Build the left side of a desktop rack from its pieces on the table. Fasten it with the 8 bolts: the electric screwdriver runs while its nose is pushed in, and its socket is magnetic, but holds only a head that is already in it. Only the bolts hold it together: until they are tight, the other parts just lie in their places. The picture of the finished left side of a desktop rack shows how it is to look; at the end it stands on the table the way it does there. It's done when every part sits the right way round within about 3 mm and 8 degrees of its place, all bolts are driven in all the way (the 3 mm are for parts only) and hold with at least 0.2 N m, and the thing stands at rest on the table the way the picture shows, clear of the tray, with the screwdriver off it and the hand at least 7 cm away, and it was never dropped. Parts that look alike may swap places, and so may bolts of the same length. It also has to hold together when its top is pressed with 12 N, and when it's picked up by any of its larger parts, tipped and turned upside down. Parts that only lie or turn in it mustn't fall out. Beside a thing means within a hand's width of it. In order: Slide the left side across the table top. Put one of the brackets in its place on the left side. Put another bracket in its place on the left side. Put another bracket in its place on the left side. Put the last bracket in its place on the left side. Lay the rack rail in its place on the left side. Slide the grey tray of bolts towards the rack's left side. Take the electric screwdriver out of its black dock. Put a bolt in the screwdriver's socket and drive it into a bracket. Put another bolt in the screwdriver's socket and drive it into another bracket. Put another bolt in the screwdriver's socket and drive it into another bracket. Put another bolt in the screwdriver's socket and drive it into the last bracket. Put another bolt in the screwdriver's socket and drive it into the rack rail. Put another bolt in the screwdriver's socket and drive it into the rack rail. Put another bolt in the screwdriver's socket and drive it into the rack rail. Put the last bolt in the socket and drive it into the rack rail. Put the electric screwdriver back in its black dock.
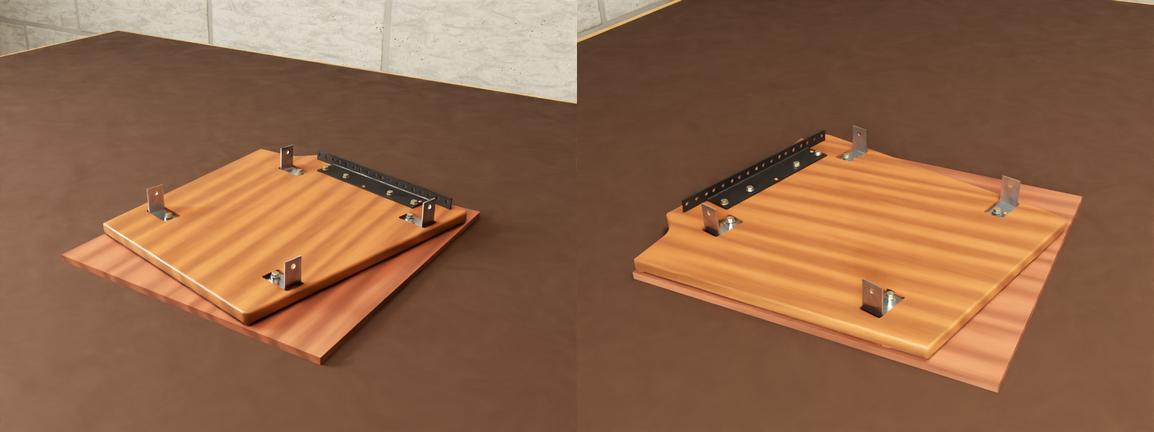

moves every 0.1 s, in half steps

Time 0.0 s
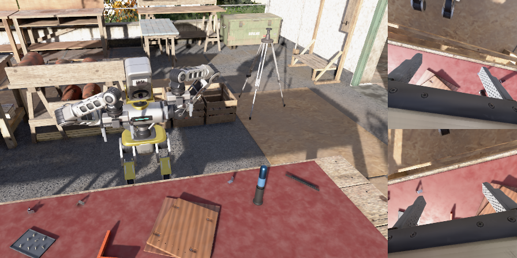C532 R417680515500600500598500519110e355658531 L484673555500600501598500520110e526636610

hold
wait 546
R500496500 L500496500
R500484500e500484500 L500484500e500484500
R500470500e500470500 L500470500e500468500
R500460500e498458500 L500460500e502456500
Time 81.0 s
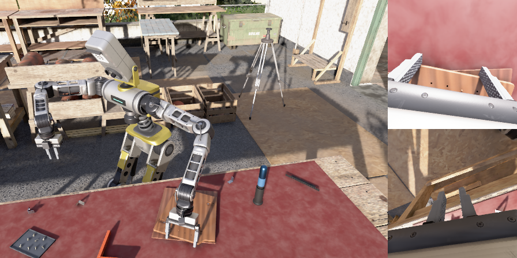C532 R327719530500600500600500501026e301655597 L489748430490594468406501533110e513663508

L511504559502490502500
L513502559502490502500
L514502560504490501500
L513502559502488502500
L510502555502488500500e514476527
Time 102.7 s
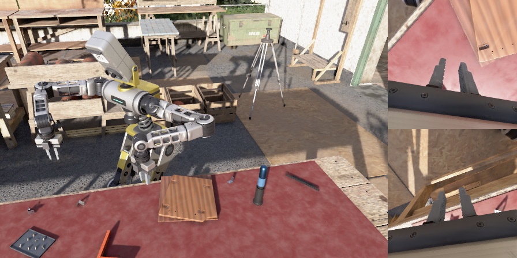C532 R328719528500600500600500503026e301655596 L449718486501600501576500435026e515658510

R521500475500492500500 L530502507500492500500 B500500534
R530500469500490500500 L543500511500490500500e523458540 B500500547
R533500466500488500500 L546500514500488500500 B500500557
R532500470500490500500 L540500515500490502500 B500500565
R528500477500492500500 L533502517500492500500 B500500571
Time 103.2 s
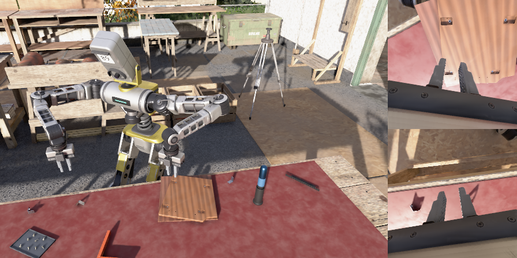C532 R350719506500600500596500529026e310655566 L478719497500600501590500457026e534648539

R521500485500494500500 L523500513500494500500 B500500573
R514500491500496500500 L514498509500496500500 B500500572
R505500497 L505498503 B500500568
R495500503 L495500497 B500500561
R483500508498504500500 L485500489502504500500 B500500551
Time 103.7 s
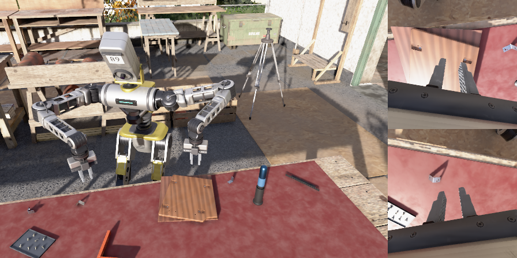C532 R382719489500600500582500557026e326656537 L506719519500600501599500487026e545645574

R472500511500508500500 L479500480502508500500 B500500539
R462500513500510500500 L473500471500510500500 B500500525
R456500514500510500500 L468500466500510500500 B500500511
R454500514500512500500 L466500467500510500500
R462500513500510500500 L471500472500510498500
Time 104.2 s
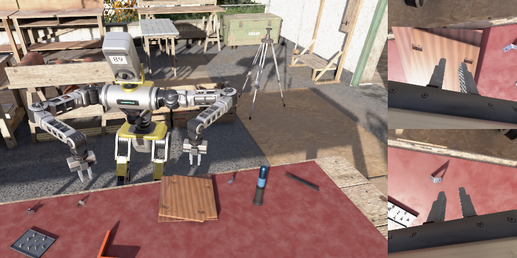C532 R378719490500600500584500554026e323655534 L504719517500600501599500484026e548655573

R476500510500506500500 L481500482
L492500492500502500500
R497500503 L497500497
hold
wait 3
R500500500
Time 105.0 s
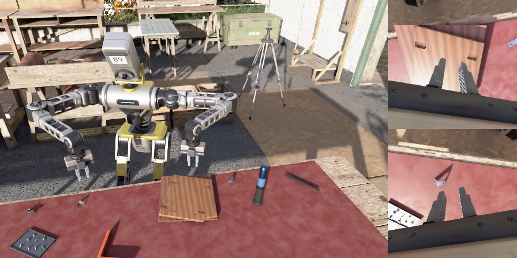C532 R376719491500600500585500552026e320655536 L502719515500600501598500482026e548659569

hold
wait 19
L502500500500494500500
L506502501500484500500
L516504500500466500500
L525506501500448500500
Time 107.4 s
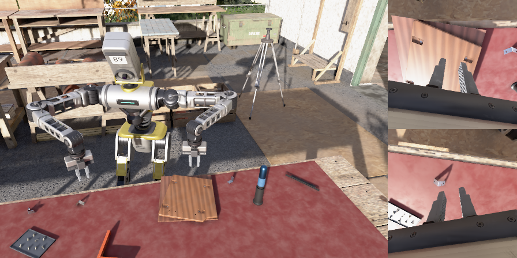C532 R376719491500600500585500552026e320655536 L504719515500600501600500500026e548658570

L531508501500432500500
L535508502500420500500
L538508504500412500500
L538510504500412500500
L540510503500412500500
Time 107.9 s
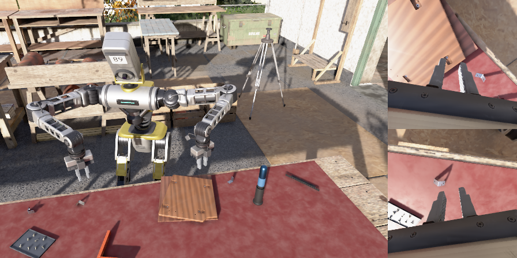C532 R376719491500600500585500552026e320655536 L513721515500600501577499564026e548652576

L540510503500412500500
L540508503500412500500
L540510503500412500500
L538510504500412498500e499492515
L536510506500412498500
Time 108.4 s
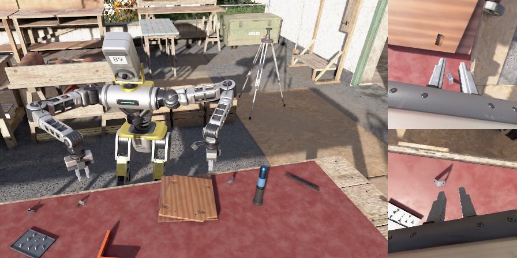C532 R376719491500600500585500552026e320655536 L525724517500600501496499600026e548647580

L538508504500410500500
L538510504500410500500
L540510503500412500500
L540510503500412500500
L538510504500412500500
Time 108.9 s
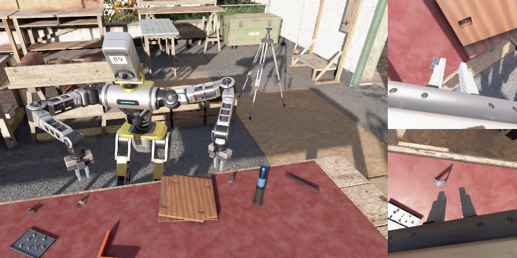C532 R376719491500600500585500552026e320655536 L535727518500600501422499563026e547644582

L537510502500412498500
L540510503500412498500
L542510503500412500500
L540510503500412500500e501502504
L538510504500412500500
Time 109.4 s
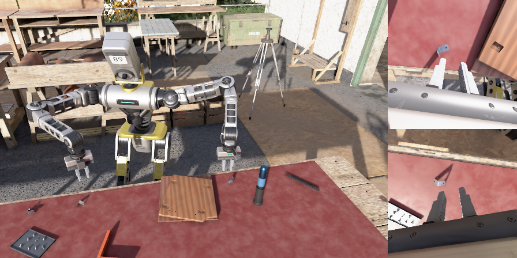C532 R376719491500600500585500552026e320655536 L546730519500600501401500485026e547643583

L535516500500422500500
L529524500500434500500
L518532500500454498500
L513536501500472498500
L506532501500486500500
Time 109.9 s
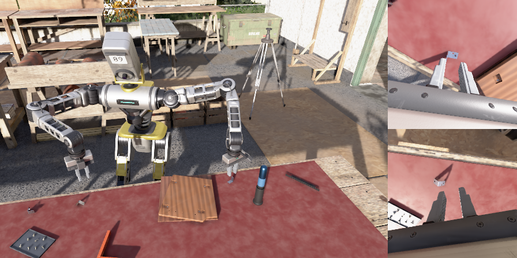C532 R376719491500600500585500552026e320655536 L552737519500600501418501442026e547645580

L502524500
L500514500
hold
hold
hold
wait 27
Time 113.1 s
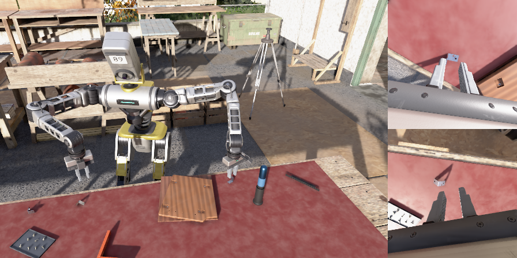C532 R376719491500600500585500552026e320655536 L552740519500600501419501442026e548647579

L501504504
L503508505
L506512507
L506518509500498500500
L506522509
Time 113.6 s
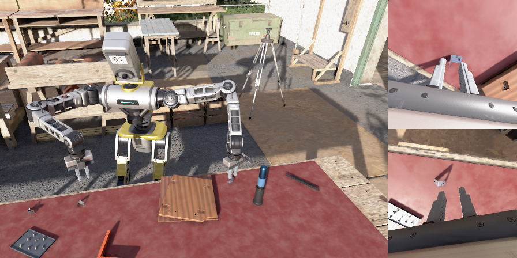C532 R376719491500600500585500552026e320655536 L553743521500600501419501441026e548647579

L505524505500498500500
L503518503
L501512504
L500506502
hold
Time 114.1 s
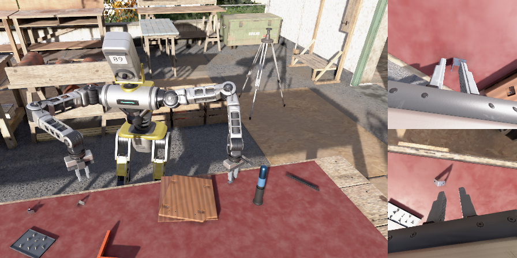C532 R376719491500600500585500552026e320655536 L554747521500600501420501440026e548648578

hold
L500500500500500500474
hold
hold
hold
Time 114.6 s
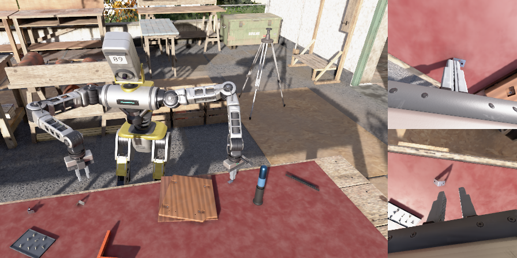C532 R376719491500600500585500552026e320655536 L554747521500600501420501440000e548648578

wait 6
L500498500
L500490500
L500478500
L498462498
L497450495
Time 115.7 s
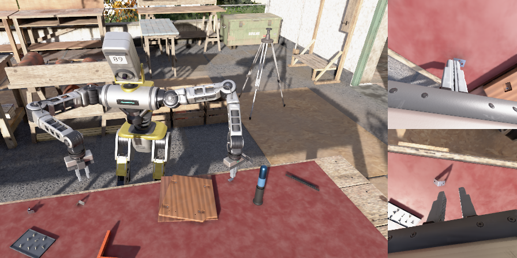C532 R376719491500600500585500552026e320655536 L554744521500600501420501440000e547646579

L493446489500504500500
L485452481500510500500
L474464467500516500500
L460478452500524500500
L449490436500530500500
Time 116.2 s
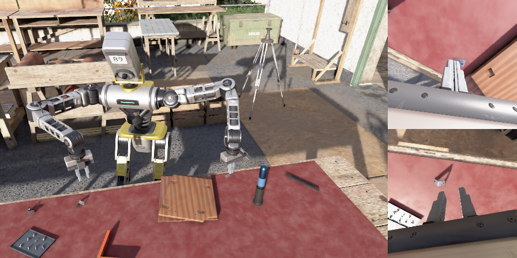C532 R376719492500600500585500552026e320655536 L549731515500600501415501448000e547646579

L442496427500532500500
L442498423500534500500
L444498423500534500500
L444498425500534500500
L440500427500534500500
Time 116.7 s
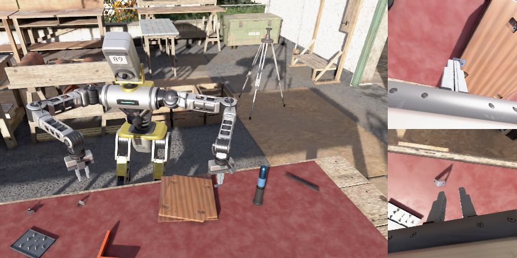C532 R376719491500600500585500552026e320655536 L532730493500600501402500480000e547666563

L437502428500534500500e469562427
L437502428500534500500
L440500427498534500500
L446506434498530500500
L457514444500524500500
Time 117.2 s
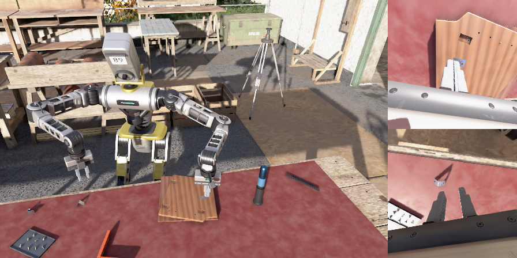C532 R376719491500600500585500552026e320656536 L516731474500600501401500512000e536680543

L470520458500518500500
L484526475500512500500
L493526489
L497522497
L500514500498500498500
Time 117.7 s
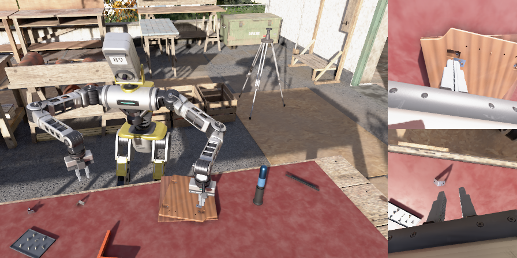C532 R376719491500600500585500552026e320656536 L512737468500600502402500521000e530684536

hold
hold
hold
hold
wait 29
L503504497494500501500
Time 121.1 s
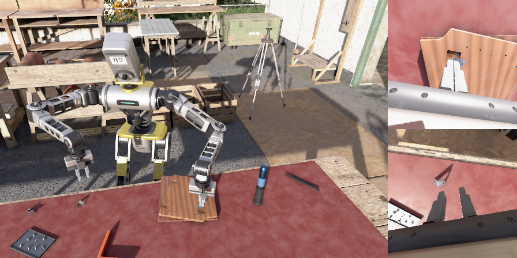C532 R376719491500600500585500552026e320656536 L512738468500600500402500521000e531684537

L509510496487498505500
L513516495481498506500
L513516493477498505500
L507516494482498504500
L503514497
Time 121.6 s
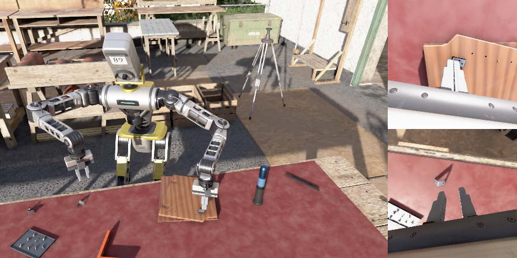C532 R376719492500600500585500552026e320656536 L514742466496599485402500520000e536684544

L502510498498500500500
L502506500
L500504502
hold
L499502504500500500500
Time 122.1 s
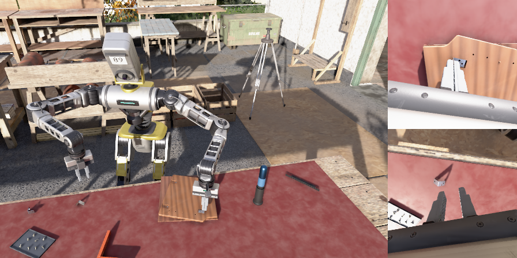C532 R376719492500600500585500552026e320656536 L515743466496599484402500520000e536684544

hold
L501502504
L501502504504500499500
L501502504510500498500
L500502502514500497500
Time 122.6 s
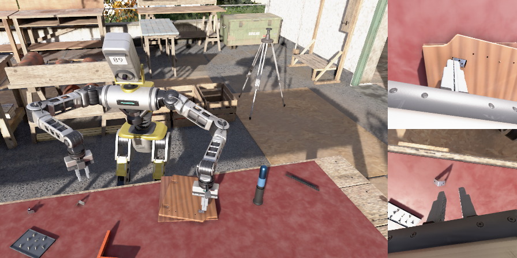C532 R376719491500600500585500552026e320656536 L515743467497599486402500520000e535684544

L500504500518500496500
L500504500520500496500
L500504500516500496500
L498506500512500497500
L498506500508500498500
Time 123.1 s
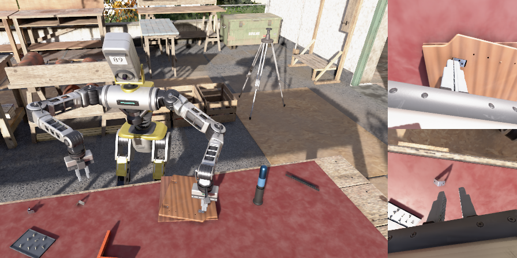C532 R376719492500600500585500552026e320656536 L514743466500600500402500519000e530685537

L496506501
L494506501
hold
L498504500
L500504500
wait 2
L502506500
hold
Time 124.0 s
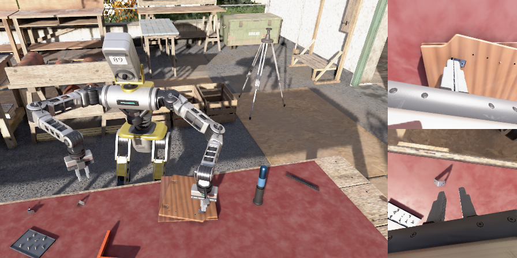C532 R376719492500600500585500552026e320656536 L514743466500600501402500519000e529686536

hold
hold
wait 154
R498500498500504500500 L500506500500500500514
R493502497500512500500 L500506500500500500512
R485504495500528500500
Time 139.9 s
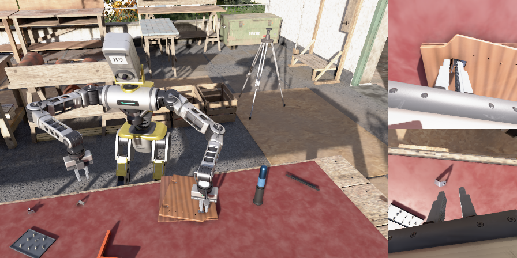C532 R375719491500600500587500549026e320656536 L514744466500600501402500520012e529686536

R468510493500548500500 L500498500
R454512488500568500500
R447514483500582500500 L500498500
R443514484500590500500e479500517 L500496500
R441516485500592500500 L500490498
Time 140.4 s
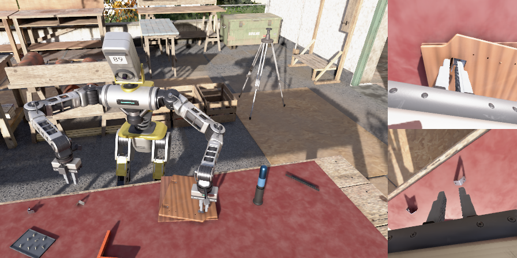C532 R362722487500600500597500477026e315657540 L514743466500600501402500519012e529685536

R443516482500592500500 L500482500
R441518483500592500500 L500466502
R441516483500592500500 L500452500
R439516485500592500500 L498446500
R441516485500592500500 L498452500
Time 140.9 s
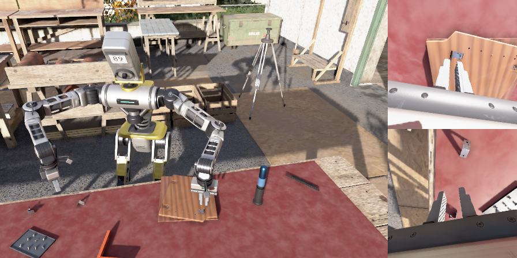C532 R347726483500600501553500415026e310659544 L514734466500600501402500519012e530682536

R443516484500592500500e492500508 L500464500e502496498
R445514484500592502500 L500478500
R443512484498592502500 L500492500
R441512485498592500500
R439516483500592500500
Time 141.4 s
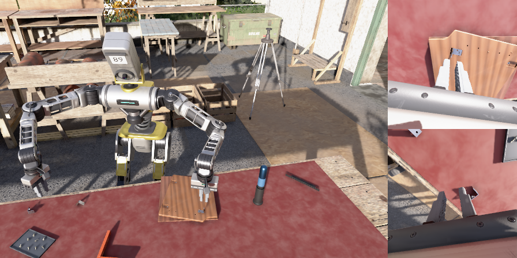C532 R330730479500600500461500408026e309661546 L514728466500600501402500519012e530681536

R439516483500592500500
R441516483500592500500
R443518484500590500500
R450526487500578500500
R459530491498562502500
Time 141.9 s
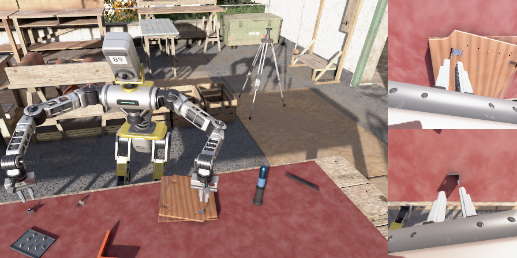C532 R314736475501600501407501464026e310665545 L514728466500600501402500520012e530681536

R474536494498540502500
R485536495500520500500
R493530497500508500500
R498518498
hold
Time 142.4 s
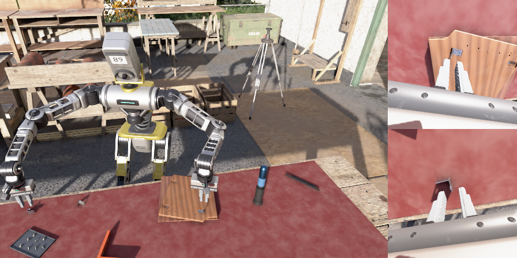C532 R311744474500600500402500478026e312669543 L514728466500600501402500520012e530681536

hold
hold
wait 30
L498500500
R500504500 L491498504501506504500
R500510502 L479496509499512506508
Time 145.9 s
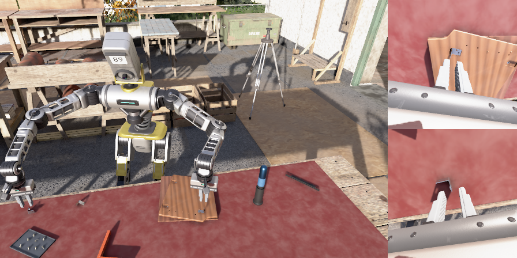C532 R311744474500600500402500478026e312669543 L513728467499600501402499521012e530681536

R500518502 L461490517497520513500
R501522504 L440486526496530519500
R502524502 L424484534495538522500
R502524502 L413482540491544525500
R502516502 L407478542490546527500
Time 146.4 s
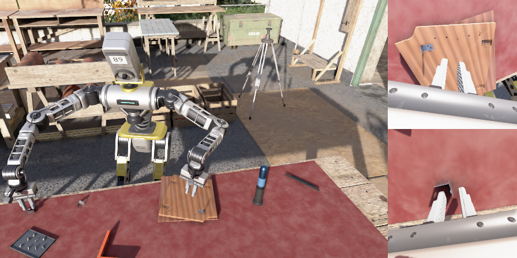C532 R312750475500600500402500478026e313672543 L496725474482598499414485549020e534681540

R500510502 L407478544488546527500
L407476544486544528500
R500500500500498500474 L407476542484542528500
L409476541481542527500
R500500500500500500500 L411476543479542527500
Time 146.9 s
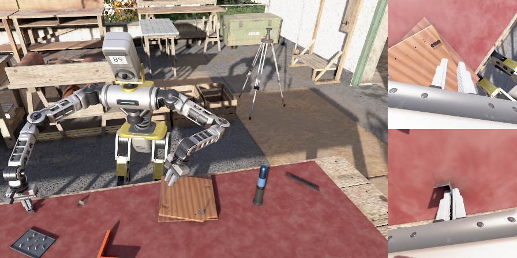C532 R312751475500600500403500477003e313672543 L471718486457590498447477582020e536683544

L413476542476540528500
L412474538473540527500
L410474539473538525500
L412478536475534524500
L421488530478526521500
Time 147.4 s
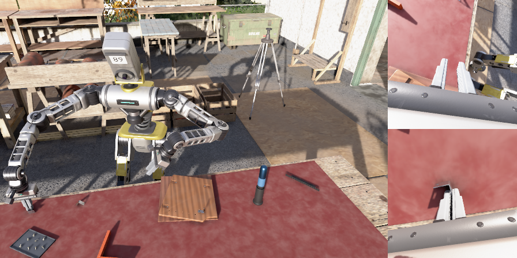C532 R312751475500600500403500477003e313672543 L447712496436577497484491598020e534687544

R500498500 L431500522483520516500
R500492500 L444508515490512509500
R500484500 L458510505495506505500
R502468500 L474510502
R506454501e491470506 L485506499
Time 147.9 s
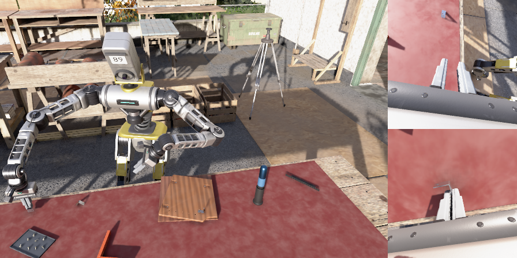C532 R312747475500600500403500478003e312670544 L433713500430571498495499600020e529694541

R517446504501500496500 L494504499
R533450509500502492500
R555464516501504487500 L500502500
R575474522502504483500
R586484528504504481500
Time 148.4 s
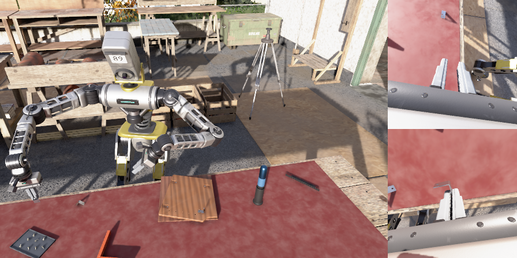C532 R324736478508600501402508480003e308664547 L432714500430571497495499600020e528694541

R593486528501504479500
R596488527501504477500
R598486527503504477500
R596484527503504479500e498498502
R597484529503504479500 Le500506498
